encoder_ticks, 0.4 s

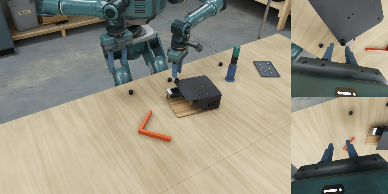R joints 123 64 -112 105 -75 94 39, 427 -331 239, -1 0 -100, 1 100 0, 40. L joints 93 1 -97 74 95 -84 103, 466 -69 127, 1 0 -100, 49 -87 0, 36. Torso joints 331. Base. Camera 1262 -699 794, -67 40 -63, 51 86 0
3447,2778,769,3237,1199,3122,2492,40,3111,2054,948,2893,3126,1088,3221,36,331,0,0,2048

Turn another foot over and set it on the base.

3447,2778,769,3237,1199,3122,2492,40,3101,2133,939,3106,3097,1104,3355,36,331,0,0,2048
